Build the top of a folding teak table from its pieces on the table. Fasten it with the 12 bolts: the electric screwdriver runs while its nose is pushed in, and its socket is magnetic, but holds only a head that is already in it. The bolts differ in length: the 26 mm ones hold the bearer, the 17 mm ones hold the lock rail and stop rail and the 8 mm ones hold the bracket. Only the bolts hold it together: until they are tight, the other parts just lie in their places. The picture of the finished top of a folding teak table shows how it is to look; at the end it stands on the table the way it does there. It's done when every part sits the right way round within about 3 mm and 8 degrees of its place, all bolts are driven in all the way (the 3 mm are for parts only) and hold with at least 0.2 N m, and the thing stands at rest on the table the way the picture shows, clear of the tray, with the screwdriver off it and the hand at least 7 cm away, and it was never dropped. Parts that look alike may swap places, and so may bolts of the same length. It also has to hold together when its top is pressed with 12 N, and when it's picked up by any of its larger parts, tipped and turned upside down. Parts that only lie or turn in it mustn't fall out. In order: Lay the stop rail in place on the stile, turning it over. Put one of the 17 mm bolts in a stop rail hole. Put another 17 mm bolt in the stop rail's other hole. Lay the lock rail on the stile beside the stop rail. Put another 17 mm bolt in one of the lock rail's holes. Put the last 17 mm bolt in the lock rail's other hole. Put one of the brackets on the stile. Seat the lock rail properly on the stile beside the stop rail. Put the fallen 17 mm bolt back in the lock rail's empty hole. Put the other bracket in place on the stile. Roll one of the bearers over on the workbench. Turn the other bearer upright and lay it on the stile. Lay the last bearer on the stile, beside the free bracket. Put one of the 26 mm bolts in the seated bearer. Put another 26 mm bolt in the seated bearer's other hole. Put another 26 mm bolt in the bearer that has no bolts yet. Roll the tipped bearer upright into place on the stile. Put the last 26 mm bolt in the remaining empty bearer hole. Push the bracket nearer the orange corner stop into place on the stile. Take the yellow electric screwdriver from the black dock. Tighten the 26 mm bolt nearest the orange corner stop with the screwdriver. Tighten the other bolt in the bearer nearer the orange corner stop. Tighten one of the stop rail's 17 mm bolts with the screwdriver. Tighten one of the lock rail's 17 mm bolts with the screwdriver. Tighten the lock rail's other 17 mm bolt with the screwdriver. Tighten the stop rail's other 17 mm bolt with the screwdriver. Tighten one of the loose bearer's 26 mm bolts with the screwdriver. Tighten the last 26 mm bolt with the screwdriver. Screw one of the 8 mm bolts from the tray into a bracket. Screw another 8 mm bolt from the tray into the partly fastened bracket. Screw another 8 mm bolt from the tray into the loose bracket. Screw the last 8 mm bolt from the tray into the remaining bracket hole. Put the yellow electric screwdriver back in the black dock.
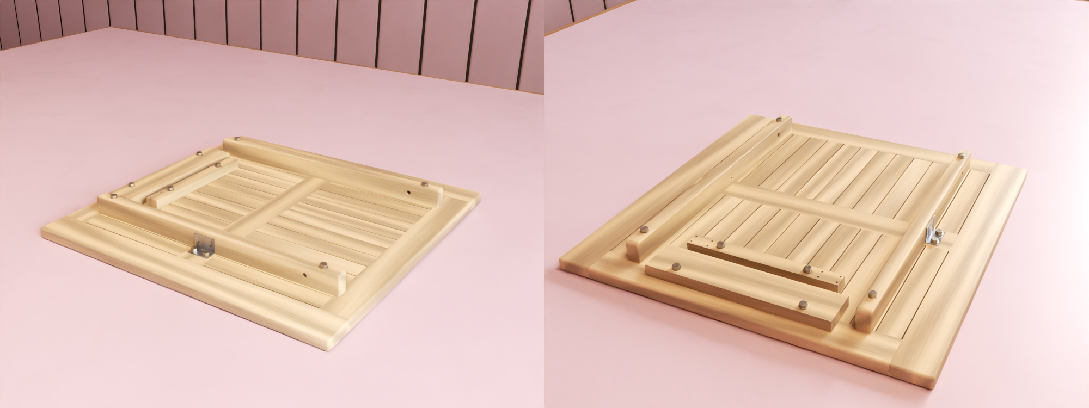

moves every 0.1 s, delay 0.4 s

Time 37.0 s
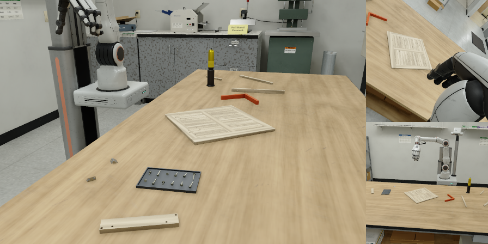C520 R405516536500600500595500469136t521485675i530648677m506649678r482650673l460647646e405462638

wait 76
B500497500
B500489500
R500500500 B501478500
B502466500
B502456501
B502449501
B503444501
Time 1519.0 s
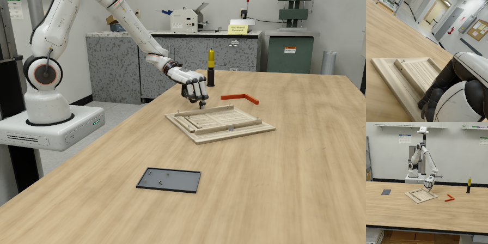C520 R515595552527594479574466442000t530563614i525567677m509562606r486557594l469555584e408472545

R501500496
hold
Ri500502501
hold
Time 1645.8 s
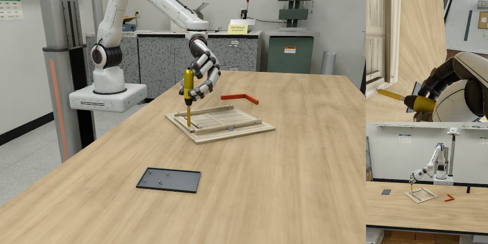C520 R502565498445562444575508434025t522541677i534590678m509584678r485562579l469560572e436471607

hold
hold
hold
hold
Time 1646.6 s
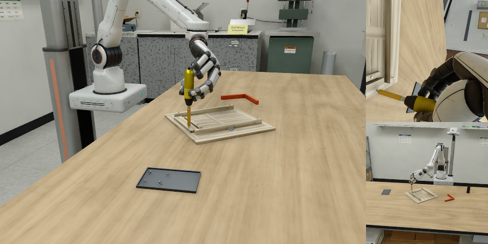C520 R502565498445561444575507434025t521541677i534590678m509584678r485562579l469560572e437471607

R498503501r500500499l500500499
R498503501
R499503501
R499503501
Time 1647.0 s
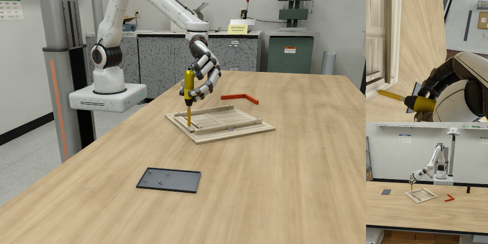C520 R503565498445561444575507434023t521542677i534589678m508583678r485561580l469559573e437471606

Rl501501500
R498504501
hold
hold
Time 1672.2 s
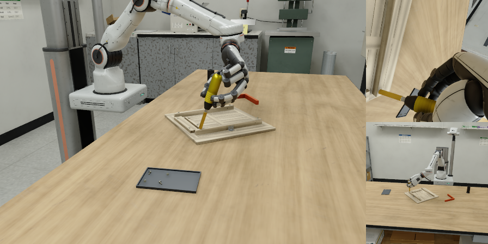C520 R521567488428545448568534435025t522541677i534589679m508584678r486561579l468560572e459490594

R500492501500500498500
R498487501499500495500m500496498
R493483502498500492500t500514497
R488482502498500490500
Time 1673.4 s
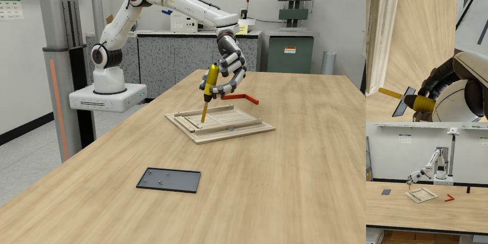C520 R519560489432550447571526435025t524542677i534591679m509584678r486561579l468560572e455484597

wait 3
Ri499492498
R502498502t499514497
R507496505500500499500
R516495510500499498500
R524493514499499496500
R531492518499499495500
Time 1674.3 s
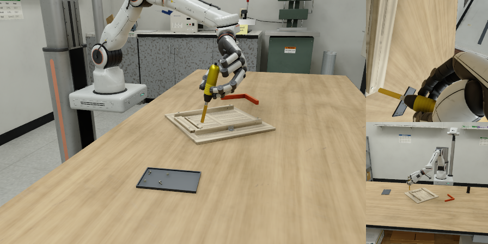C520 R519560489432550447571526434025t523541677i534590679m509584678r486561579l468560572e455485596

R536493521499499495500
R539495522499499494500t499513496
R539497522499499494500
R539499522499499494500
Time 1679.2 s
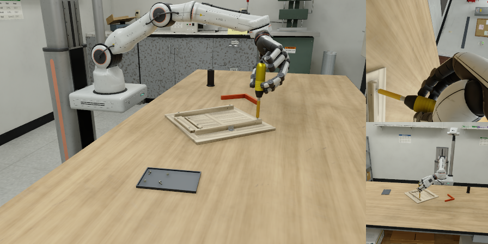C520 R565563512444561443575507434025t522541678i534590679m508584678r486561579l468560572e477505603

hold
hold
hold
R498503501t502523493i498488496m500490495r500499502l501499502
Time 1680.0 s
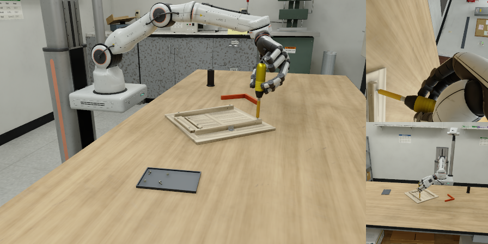C520 R565563512444561443575507434025t521541678i534590679m508584678r486561579l468560572e477506603

R498504501
Rl500500499
R499503501
R499504500
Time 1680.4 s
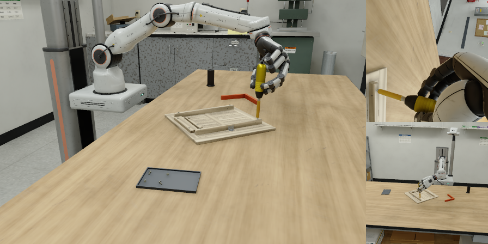C520 R565564512444560443575507434023t521542677i534589678m508584678r486561580l469559573e477506603

hold
R498504500
Rt505539486
R498504501
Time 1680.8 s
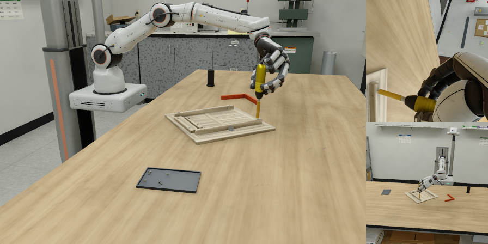C520 R565564512444560443575507434023t521542677i534589678m508583678r486561580l468559572e477506603

hold
R499504500
R499505500
hold
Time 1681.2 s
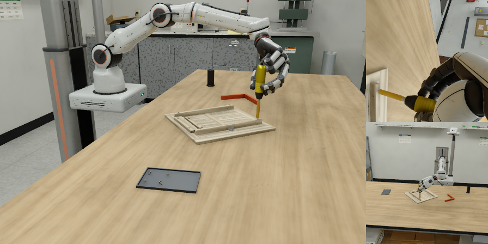C520 R565565512444560443575507434023t521542677i534589678m508583678r486561580l468559572e477506603

hold
hold
R498504500
hold
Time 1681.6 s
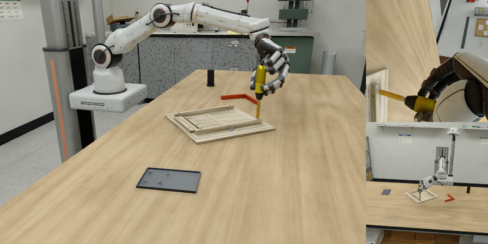C520 R565565512444560443575507434023t520542677i534589678m508583678r486561579l468559572e477506603

hold
Rt506539486
R498504501
hold
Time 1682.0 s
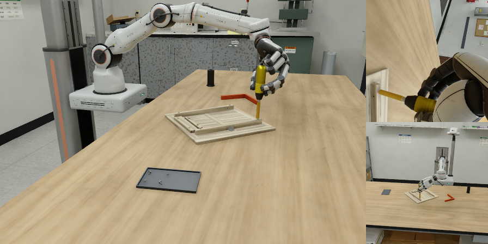C520 R565565512444560443575507434023t520542677i534589678m508583678r486561579l468559572e477506603

hold
hold
R498504500
hold
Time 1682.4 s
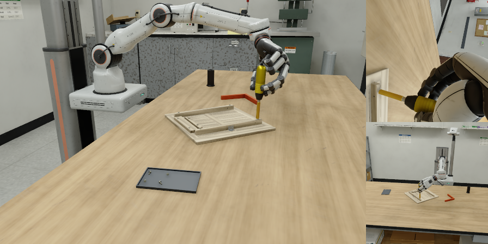C520 R565565512444560443575507434023t521542677i534589678m508583678r486561579l468559572e477506603

R498505500
hold
hold
hold
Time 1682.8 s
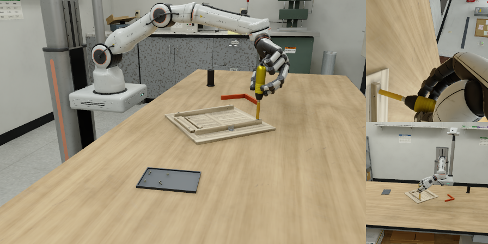C520 R565565512444560443575507434023t521542677i534589678m508583678r486561579l468559572e477506603

hold
R498505500
hold
hold
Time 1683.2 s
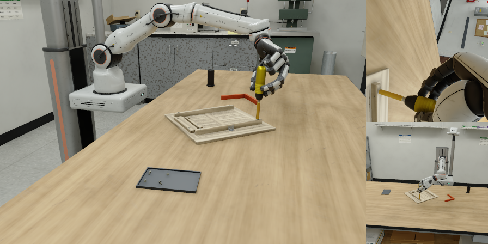C520 R565566512444560443575507434023t521542677i534589678m508583678r486561579l468559572e477506603

hold
hold
hold
hold
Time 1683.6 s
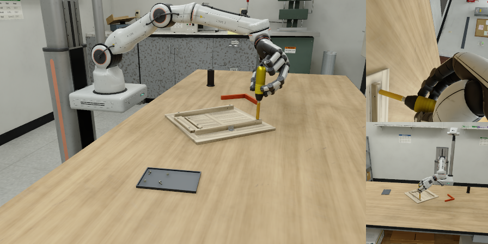C520 R565566512444560443575507434023t521542677i534589678m508583678r486561579l468559572e477506603

hold
hold
hold
R498505501
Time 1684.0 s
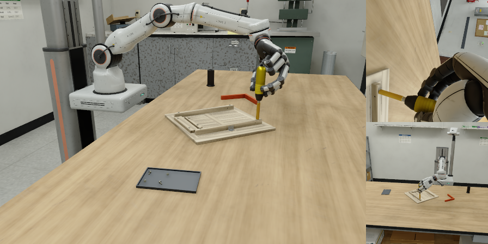C520 R565566512444560443575507434023t521542677i534589678m508583678r486561579l468559572e477506603

Rt507539486
Ri497483495m499485493
Rt510541485m499486494
R499505500t509540485
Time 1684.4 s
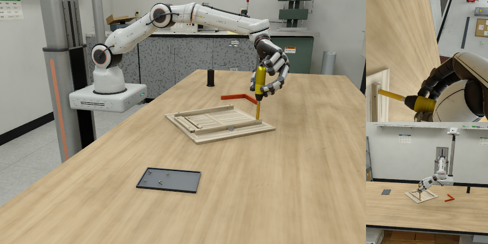C520 R565566512444560443575507434023t519541677i534588678m508583677r486561579l468559572e477506603

hold
Rm500486493
hold
hold
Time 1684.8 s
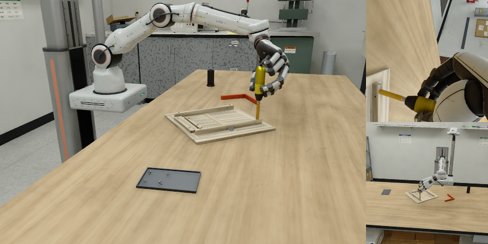C520 R565566512444560443575507434023t520541677i534588678m508582677r486562580l468559572e477506603

hold
hold
hold
hold
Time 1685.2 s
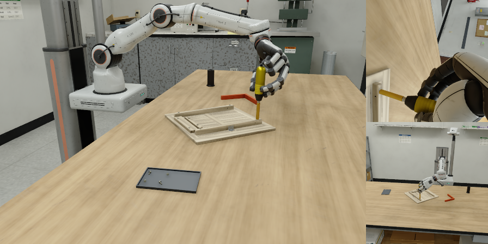C520 R565566512444560443575507434023t520541677i534588678m508582678r486562580l468559572e478506602

hold
Rt509540485
hold
hold
Ri497482494
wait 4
Rt509533489i497485496m500489495
R498502501t509528491i497488496m500492496
R498500501t508525493i498489497m500494497
R499499500t507522494i498490497m500494497
R500500501498500501500t507520495i499491498m500495498
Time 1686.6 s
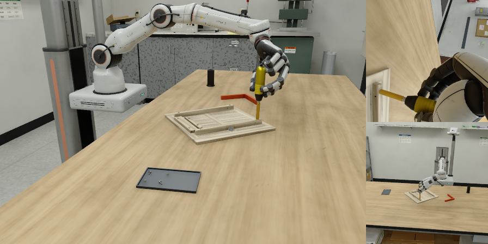C520 R565566512444560443575507434022t520541677i534588678m508582678r486562580l468559572e478507602

R500502501495500504500t506518496
R500503502493500506500t506517496i499492498m500495498
R499504502492500507500t505515497
R499504501494499505500t502507499i499496499m500497499
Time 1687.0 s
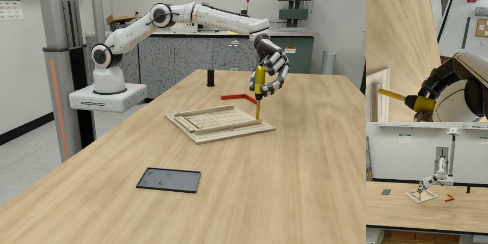C520 R565566512444560443575507434023t521541677i534589678m508583678r486562580l468559572e477506603

Rt499500500i499500500m500500499
R498502499499500501500t500499500i500502500m500501500
Ri500502500m500502500
Rt501498499i501503500m500503500
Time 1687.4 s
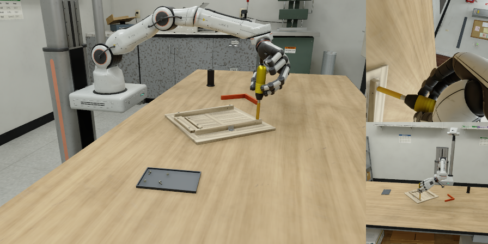C520 R565565512440551438574507434024t522542677i534590679m509584679r486562579l468559572e480510604

Rt501497499i500504500m500504500
Rt500493500i500508500m500512500r500500504l500499502
Rt500495500i500506500m500511500r500497508l501497508
Rt500497500i500503500r500498505l501498505
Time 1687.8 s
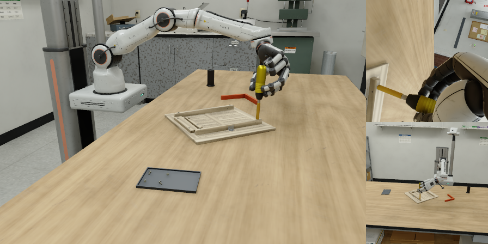C520 R565566512439548436575507434027t521540678i534591678m509585679r486562579l468559572e480510604

Rr500497508l502498508
Rt500501500r500498506l501499506
Rr500498506
Rr500500503
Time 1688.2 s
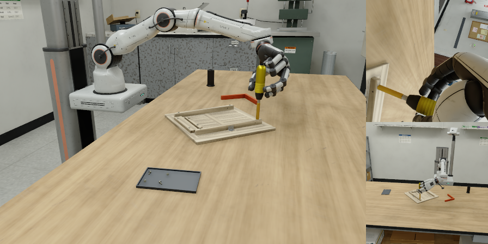C520 R565566512439548436575507434038t521535677i534597678m509593679r486561581l468559573e480510604

Rr500500502l500500501
hold
hold
hold
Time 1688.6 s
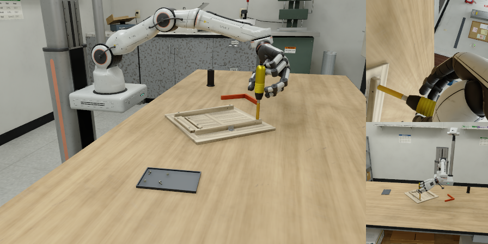C520 R565566512439548436575507434043t521534677i534598678m509598679r486557591l470556583e480510604

hold
hold
hold
hold
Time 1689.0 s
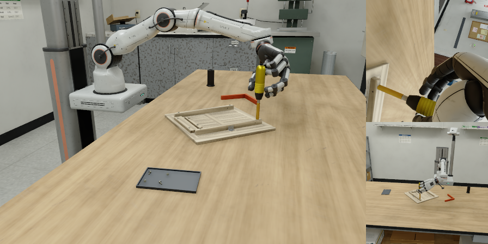C520 R565566512439548436575507434042t521535677i534598678m509598679r486557594l469556584e480510604

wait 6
R498497502498500498500
R498494503496500495500
R499494503496500496500
hold
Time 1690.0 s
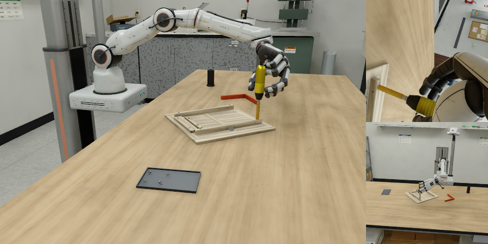C520 R565566512439548436575507434042t521535677i534598678m509598679r486557594l469556584e480510604

R499500500500500500500
hold
hold
hold
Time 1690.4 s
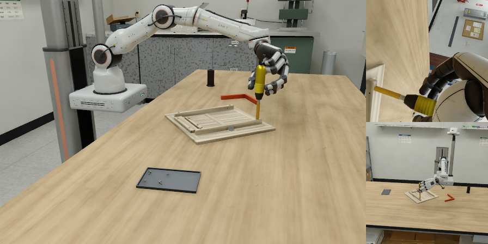C520 R565565513442548434575501434042t521535677i534598678m509598679r486557594l469556584e479507605

Rt500506500i500493500m500494500
hold
Rt500506500i500493500m500494500
Rt500505500i500493500m500494500
Rt500500499i500498499m500494499
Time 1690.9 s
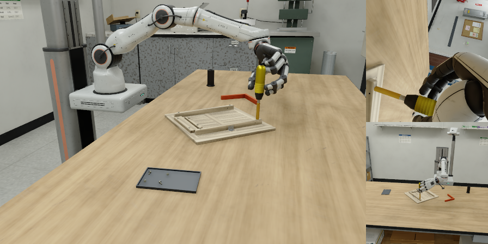C520 R565565513442548434575501434042t521535677i534598678m509598679r486557594l469556584e479507605

Rm500494499
Rt500502499i500496499m500499499
Rt500508499i499495499m500499499r500500499
Rt500512498i499493499m500498499r500500496l501501497
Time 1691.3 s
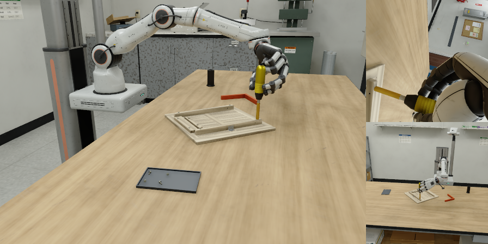C520 R565565513442548434575501434029t522540677i534591679m509590679r486557594l469556584e479507605

Rt501513497i499493498m500496498l501501496
Rr500500496
Ri499492498r500500496l501501496
Rm500496499r500500496
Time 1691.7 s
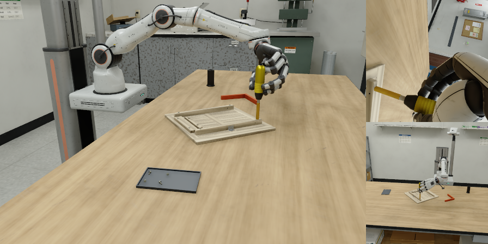C520 R565565513442548434575501434028t522540677i534590678m509588678r486557593l469556584e479507605

Rr500501496l500501497
Rr500501496l500501497
Rr500501496l500501497
Rr500501496l500501497
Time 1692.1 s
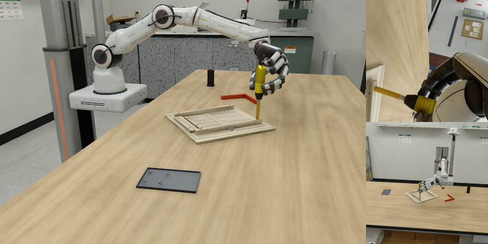C520 R565565513442548434575501434026t522541676i534590678m509587677r486557588l470557579e479507605

Rl500501497
Rr499502498
Rr499502498
Rl500500499
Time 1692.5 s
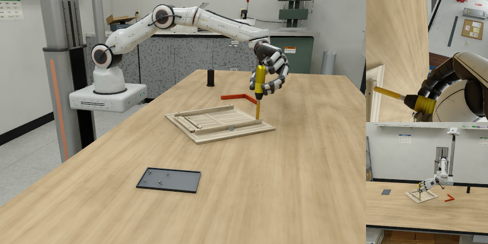C520 R565565513442548434575501434026t522541676i534590679m509588678r486558583l470558575e479507605

Rr500502499
hold
hold
hold
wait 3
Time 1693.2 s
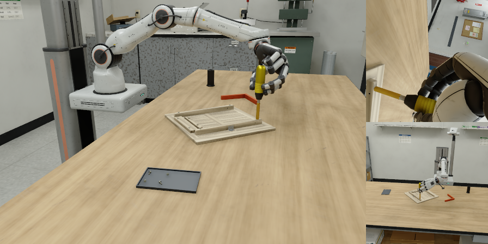C520 R565565513442548434575501434026t522541676i534590679m509588678r486561580l469559572e479507605

hold
Rt500508499i499494499m500497499
Rt500503500i500498500m500499500
Rt500499500i500501500m500501500
Rm500501500
Rt500498499i500502499m500502499
Rt500498500i500503500m500503500
Rt500494500i500508500m500507500r500499502l500499502
Rm500508500r500500505
Rt500497500i499504500r500497508l501497507
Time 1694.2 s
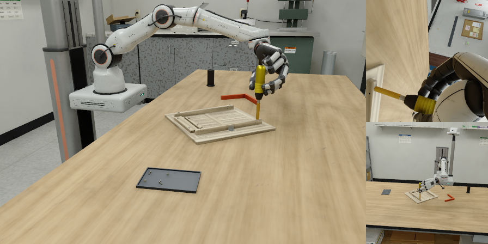C520 R565565513442548434575501434030t522539677i534591679m509589678r486561580l469559572e479507605

Rr500499504l501499504
Rt500501500r500496506l501498508
Rr500498507
Ri500499499l501499506
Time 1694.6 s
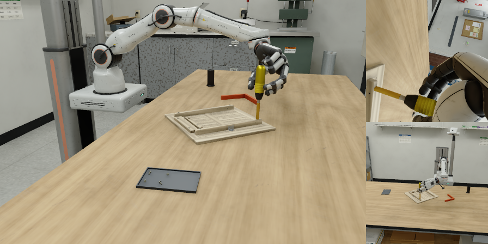C520 R565565513441548434575501434043t521534677i534599679m509596678r486561583l468558574e479507605

Rr500500503
Rr500500501
hold
hold
